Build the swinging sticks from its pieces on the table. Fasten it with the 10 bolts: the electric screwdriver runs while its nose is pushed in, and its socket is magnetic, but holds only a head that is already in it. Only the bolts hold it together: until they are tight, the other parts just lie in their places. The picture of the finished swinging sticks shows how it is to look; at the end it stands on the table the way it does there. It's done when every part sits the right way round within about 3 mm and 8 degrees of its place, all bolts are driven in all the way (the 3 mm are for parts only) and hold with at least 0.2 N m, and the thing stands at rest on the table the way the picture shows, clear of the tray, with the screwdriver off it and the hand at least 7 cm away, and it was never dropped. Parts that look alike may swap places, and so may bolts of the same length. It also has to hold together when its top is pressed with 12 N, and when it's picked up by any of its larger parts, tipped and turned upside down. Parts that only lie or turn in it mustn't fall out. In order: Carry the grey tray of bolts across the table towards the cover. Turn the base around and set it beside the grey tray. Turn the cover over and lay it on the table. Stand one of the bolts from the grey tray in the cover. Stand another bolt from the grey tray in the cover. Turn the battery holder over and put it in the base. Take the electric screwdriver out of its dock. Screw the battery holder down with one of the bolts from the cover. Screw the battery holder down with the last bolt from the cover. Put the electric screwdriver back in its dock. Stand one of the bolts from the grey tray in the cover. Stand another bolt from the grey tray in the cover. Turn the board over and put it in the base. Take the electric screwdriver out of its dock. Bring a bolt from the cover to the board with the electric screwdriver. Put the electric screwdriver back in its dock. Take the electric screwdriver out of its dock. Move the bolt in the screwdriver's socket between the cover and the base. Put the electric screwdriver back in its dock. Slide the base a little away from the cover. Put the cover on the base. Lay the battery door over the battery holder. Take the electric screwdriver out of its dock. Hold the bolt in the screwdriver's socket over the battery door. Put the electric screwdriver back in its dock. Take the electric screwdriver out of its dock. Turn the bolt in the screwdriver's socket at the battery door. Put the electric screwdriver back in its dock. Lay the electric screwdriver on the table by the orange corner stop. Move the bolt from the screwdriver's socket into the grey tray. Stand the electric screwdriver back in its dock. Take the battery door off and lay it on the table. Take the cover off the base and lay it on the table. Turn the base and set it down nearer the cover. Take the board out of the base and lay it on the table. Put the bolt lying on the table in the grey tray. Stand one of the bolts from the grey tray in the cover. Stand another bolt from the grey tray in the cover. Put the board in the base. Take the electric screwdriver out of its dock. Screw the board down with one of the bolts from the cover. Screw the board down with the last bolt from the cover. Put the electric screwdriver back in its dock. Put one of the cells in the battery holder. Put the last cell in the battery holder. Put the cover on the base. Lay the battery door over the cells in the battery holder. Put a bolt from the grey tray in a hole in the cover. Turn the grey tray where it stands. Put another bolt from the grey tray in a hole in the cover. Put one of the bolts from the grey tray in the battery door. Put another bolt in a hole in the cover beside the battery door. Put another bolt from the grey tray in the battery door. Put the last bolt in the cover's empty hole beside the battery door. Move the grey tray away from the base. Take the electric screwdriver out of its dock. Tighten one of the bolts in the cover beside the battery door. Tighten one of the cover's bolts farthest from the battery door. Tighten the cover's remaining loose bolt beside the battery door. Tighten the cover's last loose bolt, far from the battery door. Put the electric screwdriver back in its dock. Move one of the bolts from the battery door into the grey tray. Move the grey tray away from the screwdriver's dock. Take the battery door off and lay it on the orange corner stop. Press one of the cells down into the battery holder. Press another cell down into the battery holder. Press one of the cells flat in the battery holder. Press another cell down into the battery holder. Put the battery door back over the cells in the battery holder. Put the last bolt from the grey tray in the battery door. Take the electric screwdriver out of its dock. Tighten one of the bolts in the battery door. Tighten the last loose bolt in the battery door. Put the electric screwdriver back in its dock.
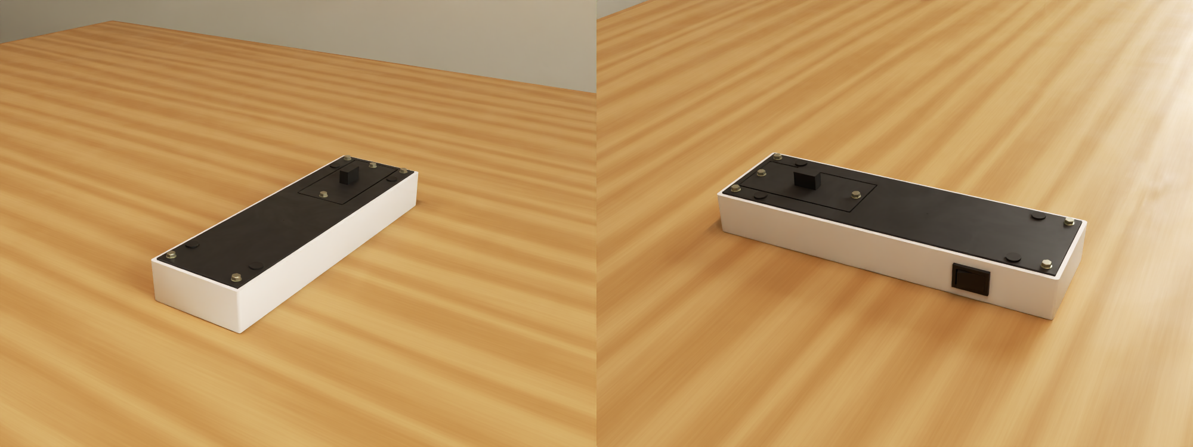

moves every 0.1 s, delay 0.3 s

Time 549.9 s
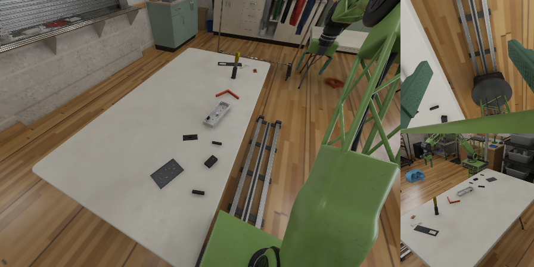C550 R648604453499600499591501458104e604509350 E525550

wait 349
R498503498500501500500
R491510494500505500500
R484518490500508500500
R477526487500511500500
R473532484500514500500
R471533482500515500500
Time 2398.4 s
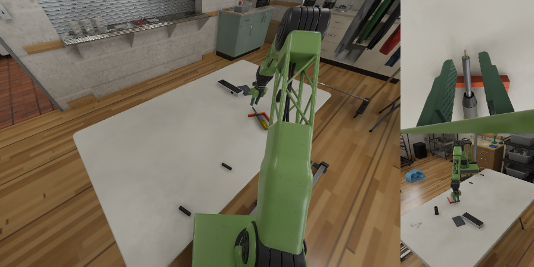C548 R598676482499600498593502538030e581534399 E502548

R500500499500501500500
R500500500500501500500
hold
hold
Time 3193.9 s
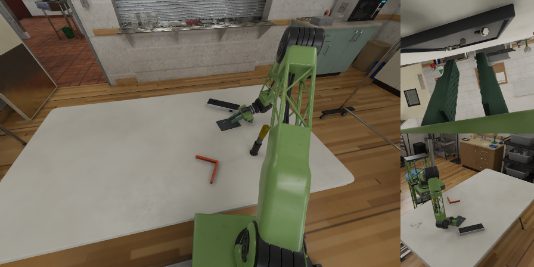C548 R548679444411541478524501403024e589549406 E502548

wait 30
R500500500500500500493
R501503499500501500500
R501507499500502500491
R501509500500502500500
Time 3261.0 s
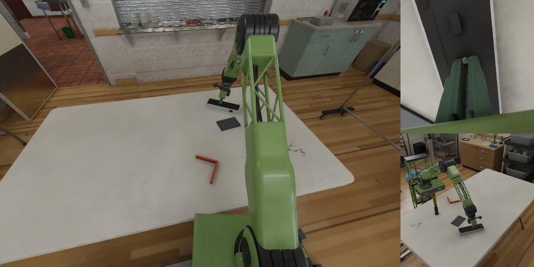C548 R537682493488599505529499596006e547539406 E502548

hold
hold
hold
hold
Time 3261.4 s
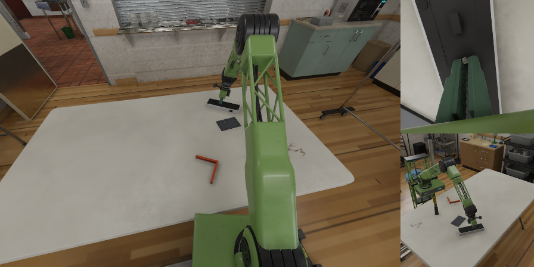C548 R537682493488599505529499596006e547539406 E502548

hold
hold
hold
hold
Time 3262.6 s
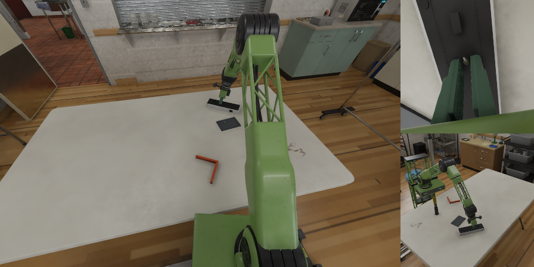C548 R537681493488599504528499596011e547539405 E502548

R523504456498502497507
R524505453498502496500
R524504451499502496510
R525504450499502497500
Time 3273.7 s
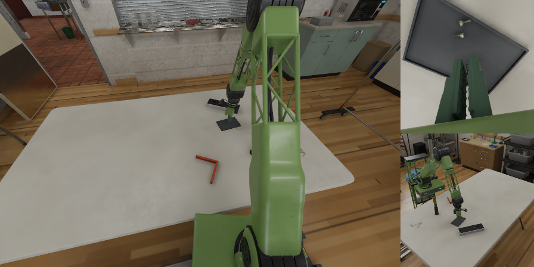C548 R548683444502600500546499589006e548517389 E502548

R500508500
R500504501
R500502501
R500501500
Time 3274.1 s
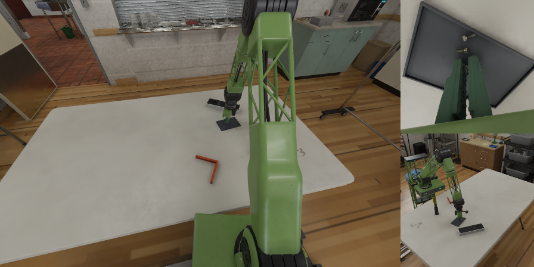C548 R546688445501600500547499588006e547521392 E502548

hold
hold
hold
hold
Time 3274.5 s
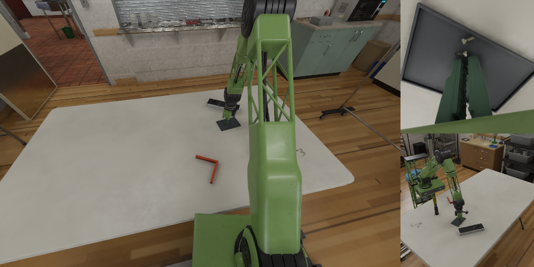C548 R546689445501600500547499588006e547522393 E502548

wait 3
R500500500500500500514
R500500500500500500506
hold
hold
R500498500
R501487499
R501479499499503500500
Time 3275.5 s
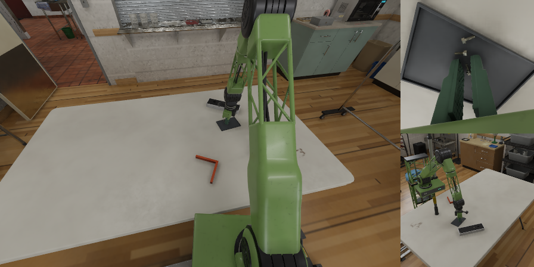C548 R546689445501600500547499588013e547522393 E502548

R500482498497510503500
R499491498495518505500
R500497498492522506500
R499500497491524506505
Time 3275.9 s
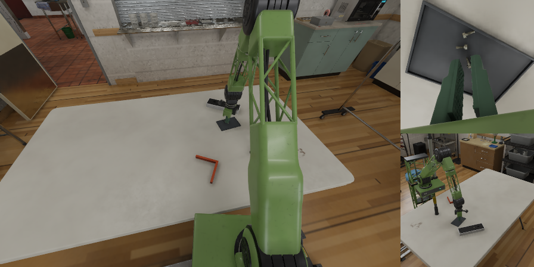C548 R546684445501600500549499587012e547518390 E502548

R499502497490525506500
R498500497490525506500
R498500497490525506497
R498500497490525506500
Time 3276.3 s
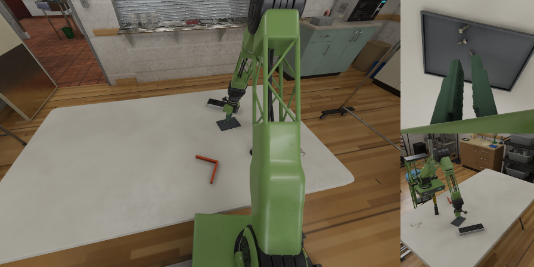C548 R546682444491599490573513567014e551519390 E502548

R499500498489525507500
R499500499489524507500
R498500499489524506500
R498499499490524506504
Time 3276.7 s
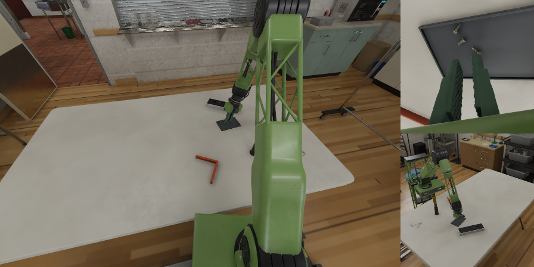C548 R545682442477595481591528531014e557522393 E502548

R498499499490524507500
R498500499489525508500
R498499500489525508500
R498498501489524507500
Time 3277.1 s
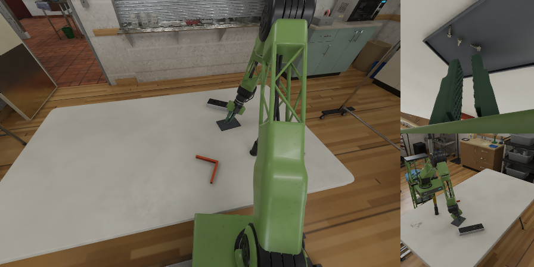C548 R544682442460589478591539490014e564526395 E502548

R499498501489523508500
R499499501489523508500
R499499502489524508500
R499499503490524509500
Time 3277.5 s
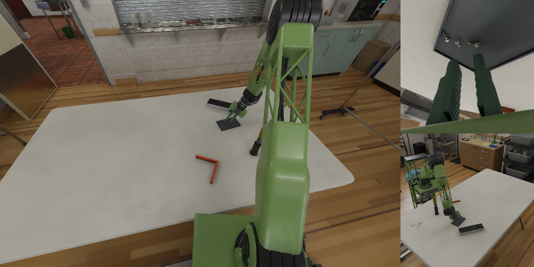C548 R543681442442580483575543450018e571529397 E502548

R500499503490524509505
R499499502490524509504
R499499502490523510500
R500499503490523510500
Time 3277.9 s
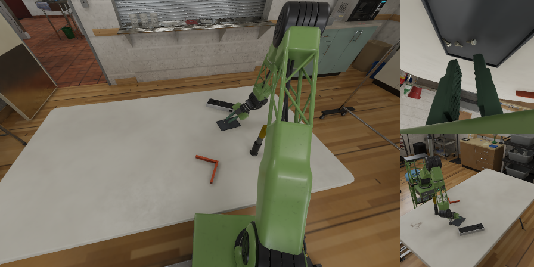C548 R543680444428569494546541421018e578531398 E502548

R501499503490524510500
R502498503491524510500
R502499504491524510500
R502499504492523511505
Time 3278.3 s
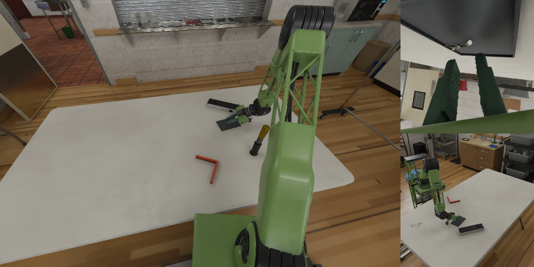C548 R543680445420558512508530405022e583533398 E502548

R502499503493521511500
R502499503494518511500
R501499502495513509497
R501500501497508506500
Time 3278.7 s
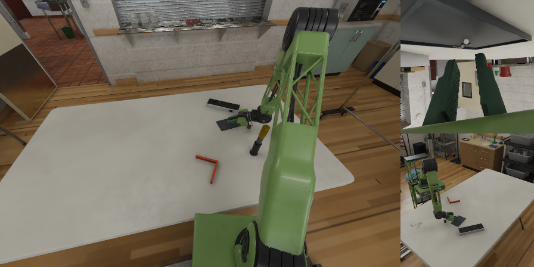C548 R544679447420549534469515406022e587535398 E502548

R500499501499504503500
R500499500500502501507
R500500500
hold
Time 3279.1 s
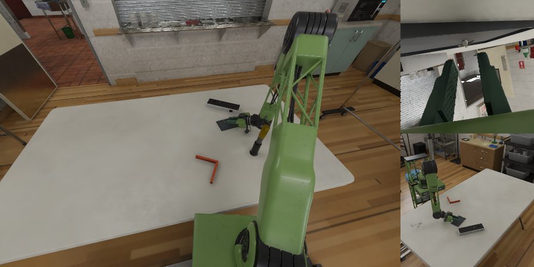C548 R545679448422541548449502414027e588538399 E502548

hold
hold
hold
hold
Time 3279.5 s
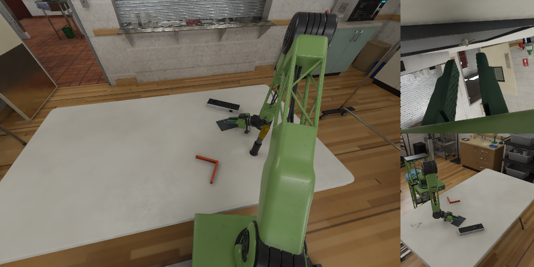C548 R545679448423540549447502415024e588538400 E502548

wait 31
R500500500499500500493
R499503500
R497507499500499501487
R497509499500498501500
R498508500500498500500
R499506500
R500505500
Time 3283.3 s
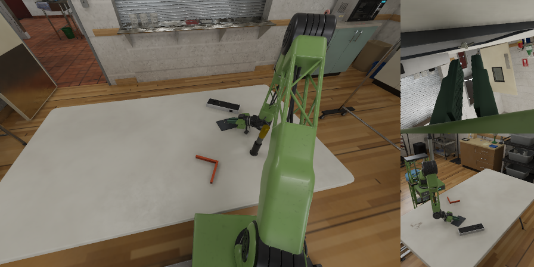C548 R544681447422540548448501415011e588539401 E502548

R500504499
R499504500
hold
R500502500500500500489
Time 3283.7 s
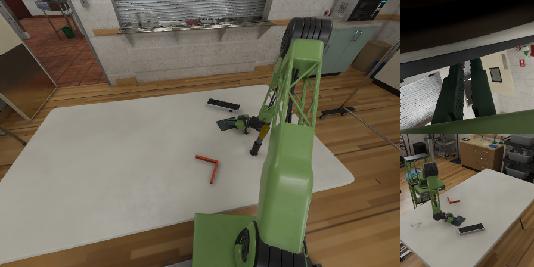C548 R544684447421540547449501414011e589542402 E502548

hold
hold
hold
hold
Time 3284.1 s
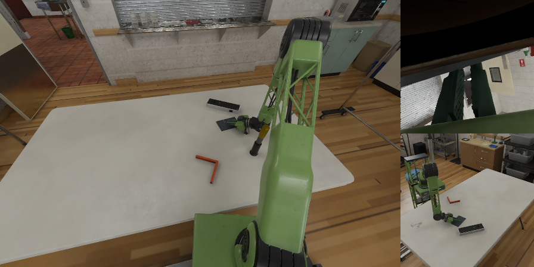C548 R543684447421540547449501414007e589543403 E502548

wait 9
R500501501
R500494501499500499500
R499483502499500498500
R495482511495500491500
R489492523490500483500
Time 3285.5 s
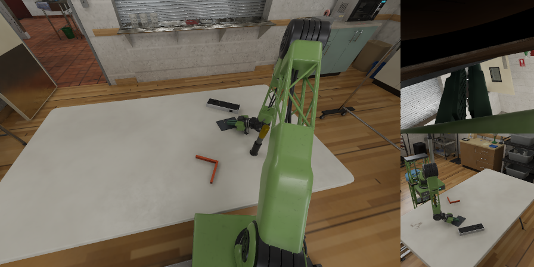C548 R543684447421540547449501414006e589543403 E502548

R486498530487500479500
R488499531487500477500
R490499528489500479500
R492499522491501483500
